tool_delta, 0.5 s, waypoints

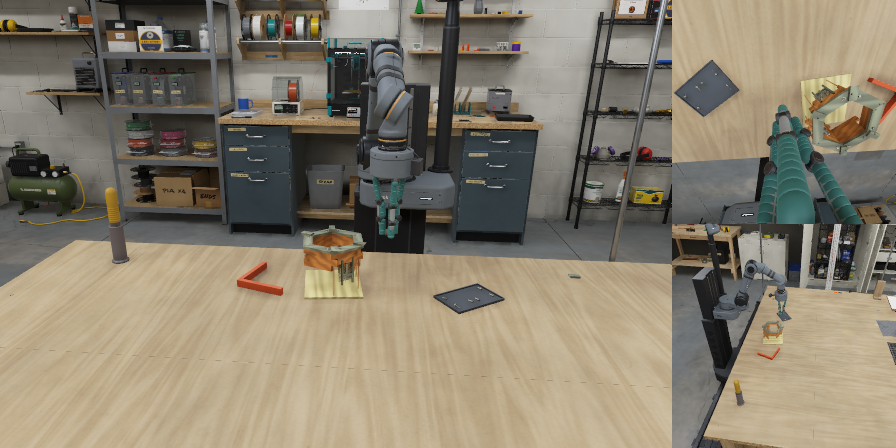R 131 419 1146, 1 100 0, -80 1 -60, 19. Base. Camera 595, 0 33 94, 100 0 0

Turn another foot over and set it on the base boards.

R432601496499500571494 B500500500
